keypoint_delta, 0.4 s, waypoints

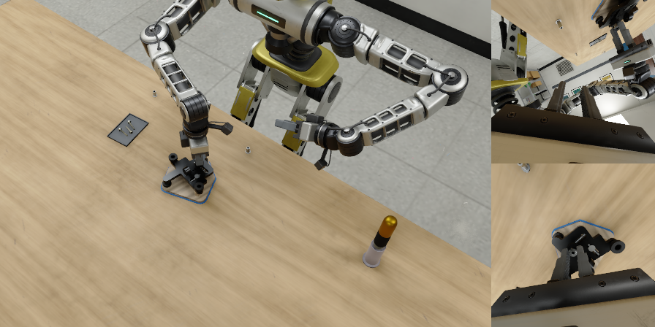R -107 1148 869, 0 100 0, 22 0 -97, 15. L 130 1046 916, -75 34 57, -64 -60 -48, 29. Base. Camera 1228, 2 80 60, 100 -2 0

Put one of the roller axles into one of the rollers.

R500505500501499494498499506 L500500500500500500500500500 B500500500
